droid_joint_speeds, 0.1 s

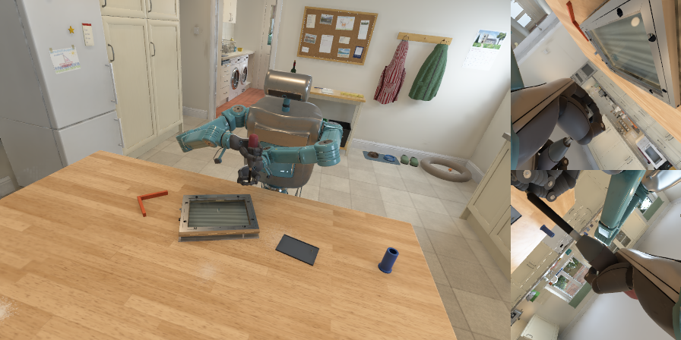R joints 80 39 -50 106 -59 31 54, 583 -13 1093, 75 66 1, -66 75 7, 0, tips 35 63 103, 20 36 70, 6 35 69. L joints 111 2 -112 119 6 -96 21, 540 -49 938, 93 35 -9, -34 94 10, 0, tips 18 -38 107, 19 -51 108, 7 -44 70. Torso joints 171. Base. Camera 1406 153 1501, -86 -18 -48, -26 96 10

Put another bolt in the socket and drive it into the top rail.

[0.00, 0.00, 0.00, 0.00, 0.00, 0.00, 0.00, 1.00, 0.000, 0.000, 0.000, 0.000, 0.000, 0.000, 0.000, 0.000, 0.000, 0.01, 0.01, 0.01, 0.01, 0.01, 0.00, -0.01, 1.00, 0.000, 0.000, 0.000, 0.000, 0.000, 0.000, 0.000, 0.000, 0.000, 0.000, 0.000, 0.000, 0.00]
